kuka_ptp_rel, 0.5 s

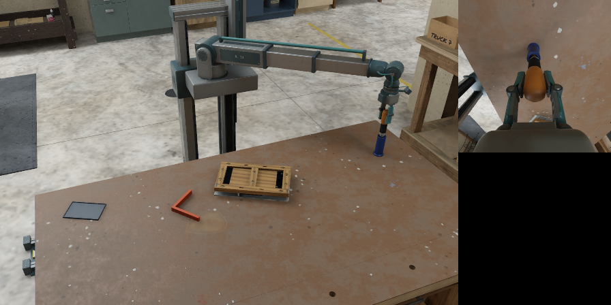R joints -44 93 216 216 -1 -93 132, 694 618 197, 2 -1 -100, 100 4 2, 34. Torso joints 640. Base. Camera 2134 -567 1209, -79 25 -56, 31 95 -2

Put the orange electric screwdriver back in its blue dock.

PTP_REL {A1 0.02, A2 -0.61, A3 -0.5, A4 -0.5, A5 0.01, A6 0.60, A7 -0.01}
GRIP(0.0)
